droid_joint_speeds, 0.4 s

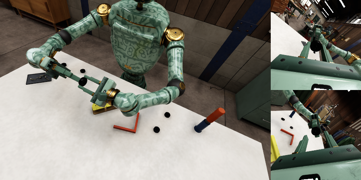R joints 74 31 -54 75 -55 68 -154, 599 -44 310, 1 100 0, 51 0 86, 56. L joints 74 28 -55 75 -55 64 -62, 599 13 310, 1 -100 0, -86 -1 50, 37. Torso joints 259. Base. Camera 852 313 711, -63 -19 -75, -44 89 14

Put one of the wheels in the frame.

[0.01, -0.04, -0.02, -0.02, 0.00, -0.04, 0.01, 0.49, -0.01, 0.00, 0.01, 0.00, 0.00, 0.01, -0.02, 0.77, 0.003, 0.000, 0.000, 0.000]
